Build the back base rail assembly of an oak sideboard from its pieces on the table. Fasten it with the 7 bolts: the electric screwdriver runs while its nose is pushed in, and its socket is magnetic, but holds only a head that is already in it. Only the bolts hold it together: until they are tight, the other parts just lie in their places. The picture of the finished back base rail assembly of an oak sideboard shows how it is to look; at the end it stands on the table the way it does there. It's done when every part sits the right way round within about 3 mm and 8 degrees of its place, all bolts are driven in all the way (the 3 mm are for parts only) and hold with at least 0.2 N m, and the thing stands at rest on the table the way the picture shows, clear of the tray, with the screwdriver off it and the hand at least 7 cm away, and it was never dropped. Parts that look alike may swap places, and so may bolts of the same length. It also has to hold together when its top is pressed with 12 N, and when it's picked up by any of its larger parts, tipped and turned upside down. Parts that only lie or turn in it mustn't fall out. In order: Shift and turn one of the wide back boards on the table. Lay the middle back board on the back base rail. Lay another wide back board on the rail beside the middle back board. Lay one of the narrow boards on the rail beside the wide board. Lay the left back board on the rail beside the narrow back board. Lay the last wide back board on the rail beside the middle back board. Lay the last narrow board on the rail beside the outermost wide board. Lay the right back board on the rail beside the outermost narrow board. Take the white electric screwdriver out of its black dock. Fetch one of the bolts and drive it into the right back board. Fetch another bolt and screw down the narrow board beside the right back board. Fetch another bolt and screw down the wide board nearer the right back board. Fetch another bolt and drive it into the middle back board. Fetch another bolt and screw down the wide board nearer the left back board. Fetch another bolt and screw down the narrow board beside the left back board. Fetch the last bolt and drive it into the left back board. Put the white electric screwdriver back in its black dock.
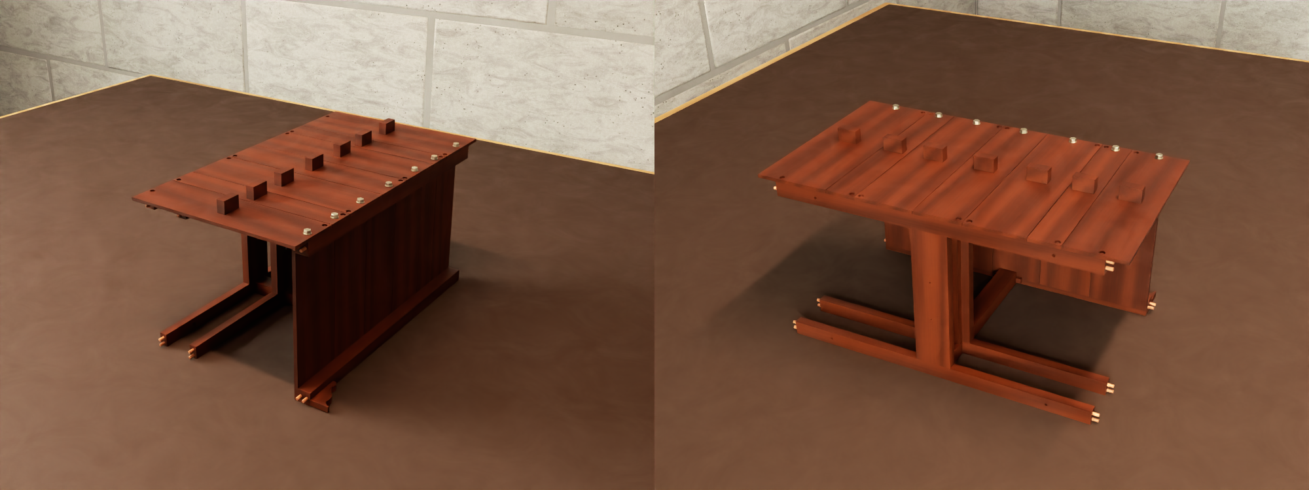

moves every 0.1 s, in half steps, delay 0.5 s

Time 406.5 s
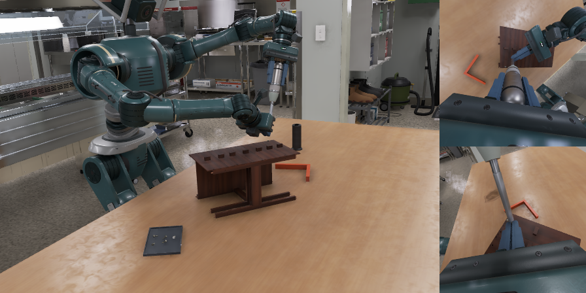C517 R538602607543556570585500448001e441564552 L545563620479591465406472482034e530521710

hold
hold
hold
hold
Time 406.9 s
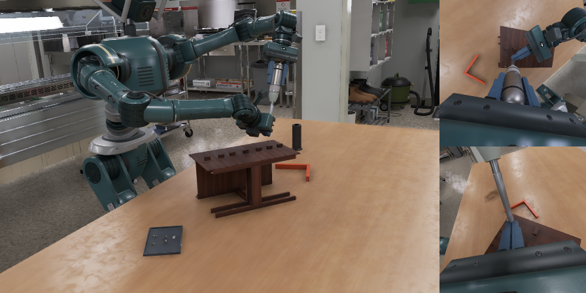C517 R538602607543556570585500448001e441564552 L545563620479591465406471482034e530522709

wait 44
R500500500500500500516
hold
hold
hold
R497498499
R493492493
R488484482
